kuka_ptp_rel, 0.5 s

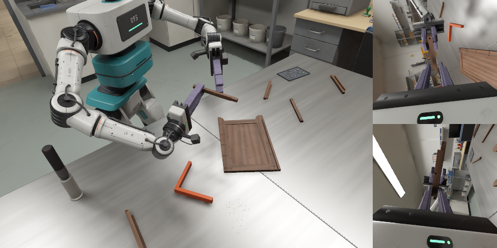R joints 62 56 -90 74 17 75 -27, 502 -171 239, 10 96 26, -8 27 -96, 19. L joints 63 24 -69 95 -112 27 -95, 562 -135 240, 40 -87 -28, -7 28 -96, 27. Torso joints 331. Base. Camera 803 -854 703, -37 68 -64, 91 42 -8

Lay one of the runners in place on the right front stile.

R: PTP_REL {A1 0.02, A2 0.01, A3 0.00, A4 0.06, A5 -0.01, A6 -0.05, A7 0.00}
R: GRIP(0.0)
L: PTP_REL {A1 -0.76, A2 -2.84, A3 -0.11, A4 -1.45, A5 -3.63, A6 0.12, A7 2.19}
